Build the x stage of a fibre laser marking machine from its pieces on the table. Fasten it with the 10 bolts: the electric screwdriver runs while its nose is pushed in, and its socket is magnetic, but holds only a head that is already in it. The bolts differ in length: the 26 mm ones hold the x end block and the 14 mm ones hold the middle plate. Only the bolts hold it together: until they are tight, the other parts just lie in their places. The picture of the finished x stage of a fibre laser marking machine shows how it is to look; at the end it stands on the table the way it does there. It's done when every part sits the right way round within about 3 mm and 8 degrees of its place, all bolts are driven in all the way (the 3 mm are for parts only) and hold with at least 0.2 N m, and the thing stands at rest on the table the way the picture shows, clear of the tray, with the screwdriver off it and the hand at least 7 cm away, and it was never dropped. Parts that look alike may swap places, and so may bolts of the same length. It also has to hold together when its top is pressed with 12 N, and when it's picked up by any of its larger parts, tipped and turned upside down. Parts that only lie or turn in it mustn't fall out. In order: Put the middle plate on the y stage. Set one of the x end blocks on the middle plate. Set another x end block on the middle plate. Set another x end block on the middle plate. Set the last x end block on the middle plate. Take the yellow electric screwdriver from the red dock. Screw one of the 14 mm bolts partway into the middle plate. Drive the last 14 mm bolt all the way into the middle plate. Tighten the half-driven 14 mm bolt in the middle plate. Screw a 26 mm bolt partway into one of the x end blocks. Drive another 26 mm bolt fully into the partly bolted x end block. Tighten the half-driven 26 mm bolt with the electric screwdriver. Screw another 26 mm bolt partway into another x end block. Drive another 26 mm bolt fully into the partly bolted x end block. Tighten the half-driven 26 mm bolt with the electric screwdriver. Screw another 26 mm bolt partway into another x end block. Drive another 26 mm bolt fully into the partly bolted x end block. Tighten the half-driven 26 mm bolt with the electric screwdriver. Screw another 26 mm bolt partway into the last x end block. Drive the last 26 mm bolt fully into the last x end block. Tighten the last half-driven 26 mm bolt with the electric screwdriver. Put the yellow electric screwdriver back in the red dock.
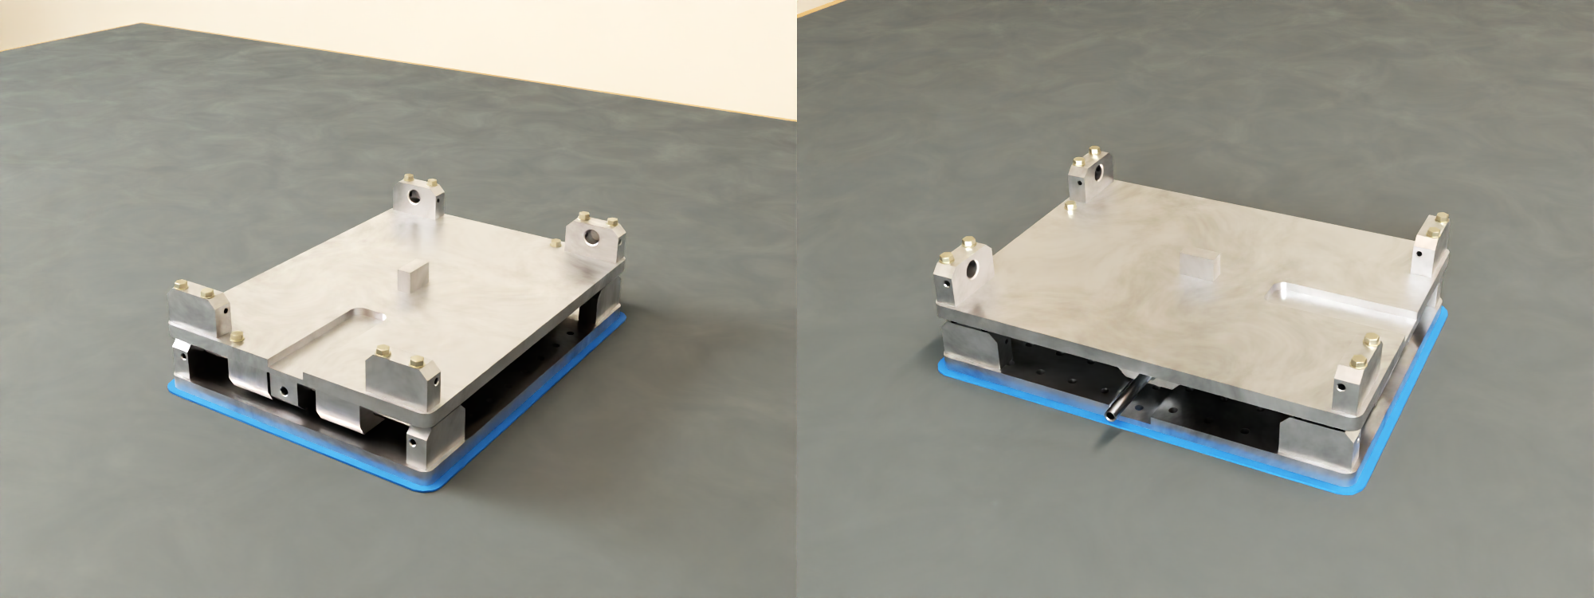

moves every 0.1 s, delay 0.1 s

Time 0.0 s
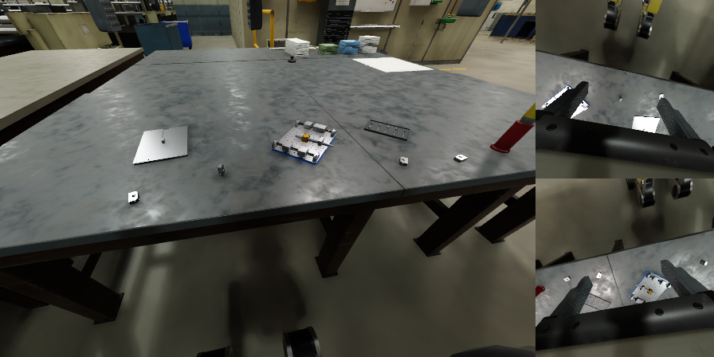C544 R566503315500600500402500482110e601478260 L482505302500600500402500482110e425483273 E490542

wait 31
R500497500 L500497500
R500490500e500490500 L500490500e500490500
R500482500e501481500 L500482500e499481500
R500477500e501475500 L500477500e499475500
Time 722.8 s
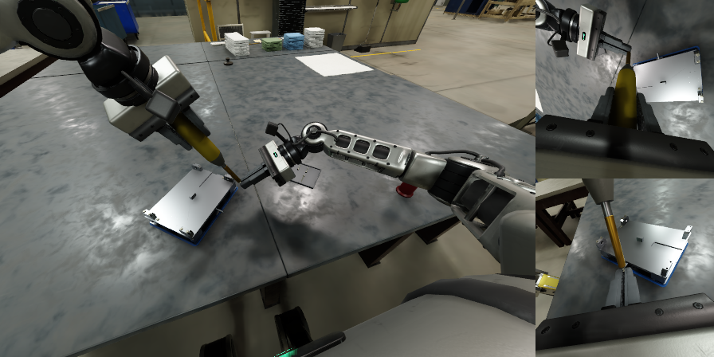C548 R483593330416547472469500595002e589564304 L466554325525589539420541456034e396500260 E482547

R497492499
R496492499
R496492498500500502507
R496493499500500501490
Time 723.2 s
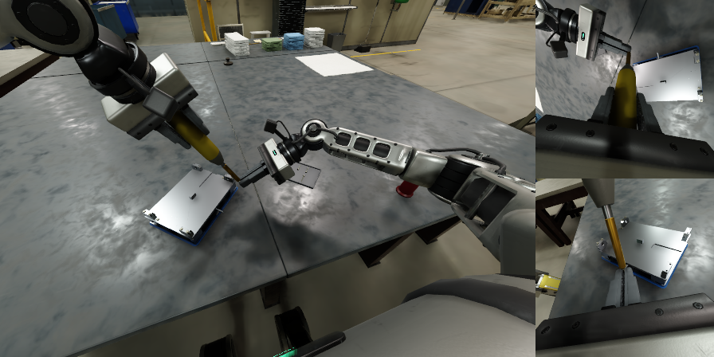C548 R482591329416548473469500595001e589563305 L466554325525589538420541456034e396500260 E482547

hold
hold
R498497498
R500501499
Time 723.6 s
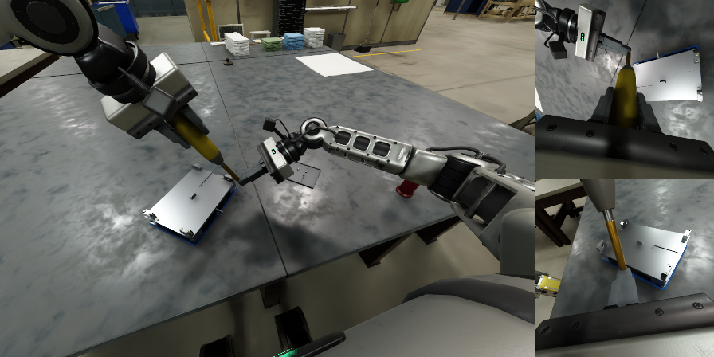C548 R482591330417548473469500595000e588563305 L466554325524589539421541455033e396500259 E482547

R501503500
R501502500
hold
R500499500500500501507
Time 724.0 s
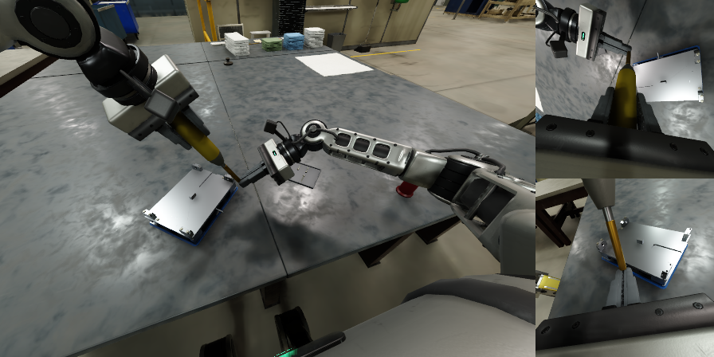C548 R482592329416547473469500595001e589564305 L466554325525589539420541456034e396500260 E482547

hold
hold
R500499500500500500507
hold
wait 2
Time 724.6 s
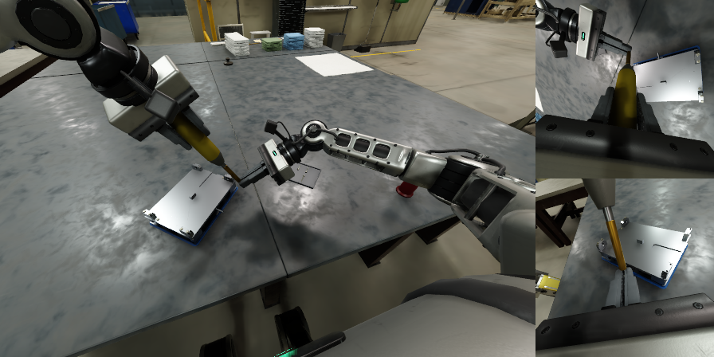C548 R483592329416547473469500595002e589564305 L466554325525589539421542456034e396500260 E482547

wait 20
R499500500500500501515
R499500500500500501511
R500501499500500500497
R501501500
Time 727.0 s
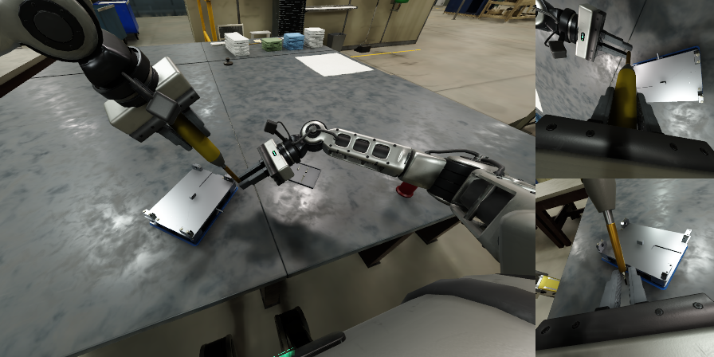C548 R482592329416546473469500595014e588564305 L466555325525589539420541456034e396500260 E482547

R502503500
R505502502 L501498511499500505500
R510499503 L501497526497500512500
R514497504 L503497534495500516500
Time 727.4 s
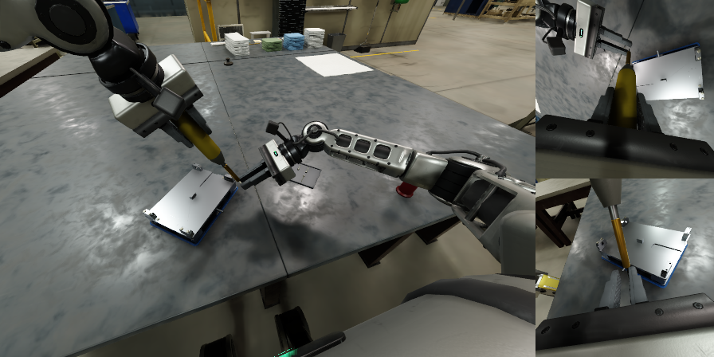C548 R485592330416547473469500595014e590564304 L467554331517592536417533455034e402499265 E482547

R513497504 L503495535495500517500
R513500505494503494500 L503495533496500516500
R514504506486507487500 L502497531496500514500e546499521
R514506507483510482500 L501501524497500511500
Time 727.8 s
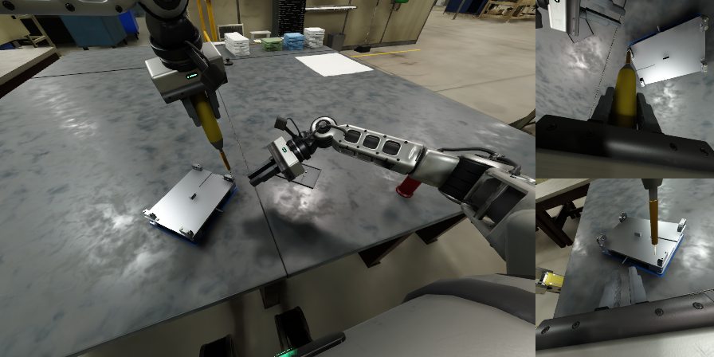C548 R490592332419551472474512596014e592560304 L468553345494596528412509453034e422497276 E482547

R515507507483512481500 L501504517498500509500
R515506507484513481500 L500504509499500505500
R515507507485514481503
R514506507486516481500
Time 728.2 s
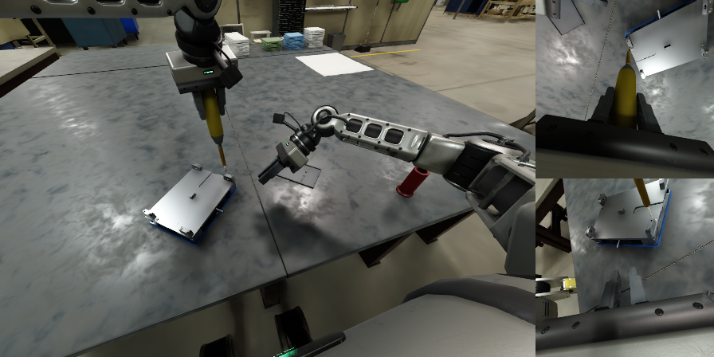C548 R497595335431566472500540592014e592555307 L468555350486596526412500453034e430499280 E482547

R514506508486517481500
R514506508487518482500
R514506508489518482503
R515506508490519482495
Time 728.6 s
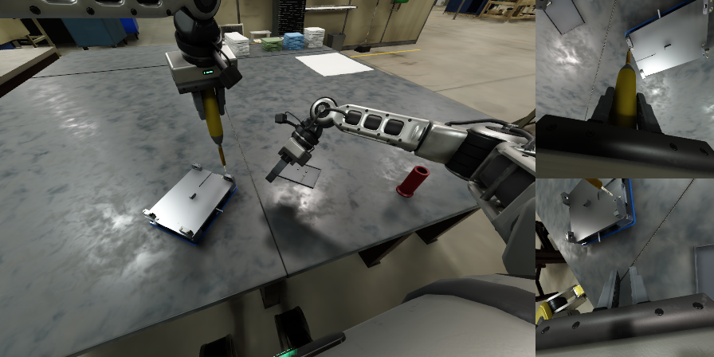C548 R503598339444579474537551578017e591550309 L468555350486595526412500453034e430499280 E482547

R515506508491521483500
R515506507492521483500
R514505508493522484500e498489504
R514505508494523484500
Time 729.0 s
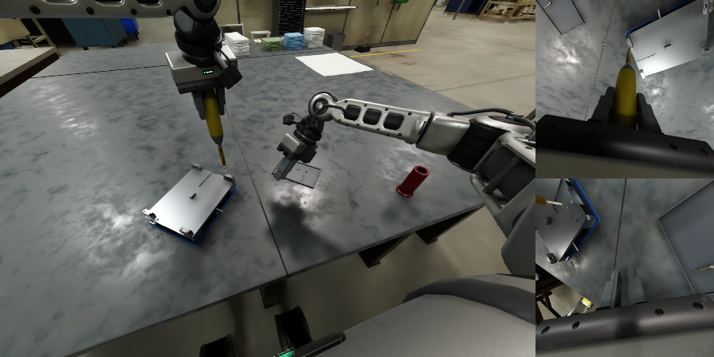C548 R510600342458588480571546554012e590546310 L468555350486595526412500453034e430499280 E482547

R515505508495523484500
R515506508496523485503
R515506508497524486500
R515505508498525486496
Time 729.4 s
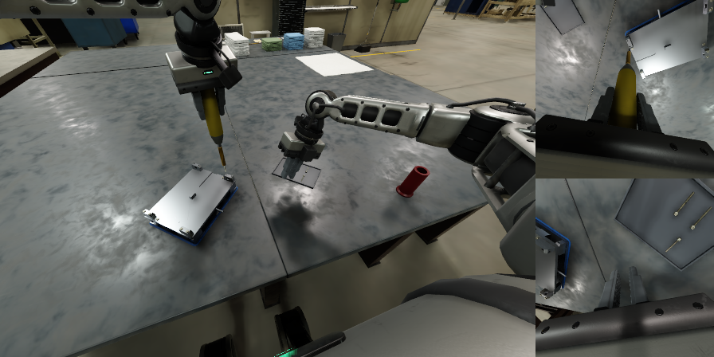C548 R516603346473595486593530521015e590544312 L468555350486595526412500453034e430499280 E482547

R514504508499525487500
R514504509501525487500
R515505509501525488500
R514505508502525489500
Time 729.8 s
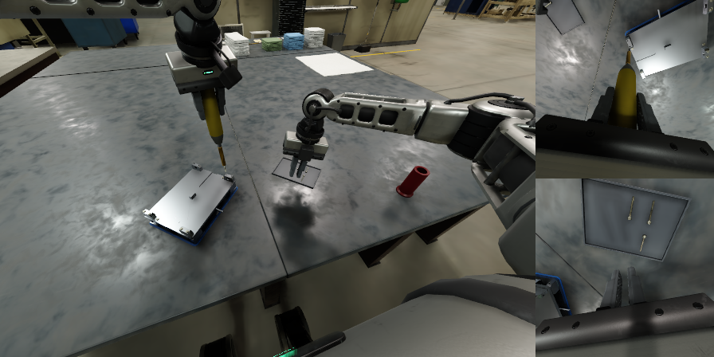C548 R523605350488599493598511484011e588542313 L468555350486595526412500453034e430499280 E482547

R513506507503523490500
R511509506503519492500
R508512505502514495500
R505510502501508497500
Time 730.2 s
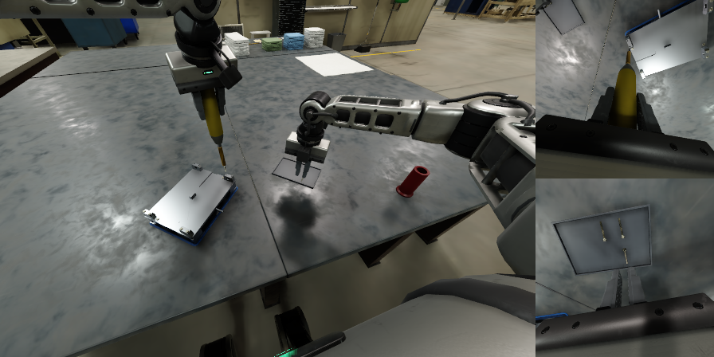C548 R528609353499600499590501456011e587543313 L468555350486595526412500453034e430499280 E482547

hold
hold
hold
hold
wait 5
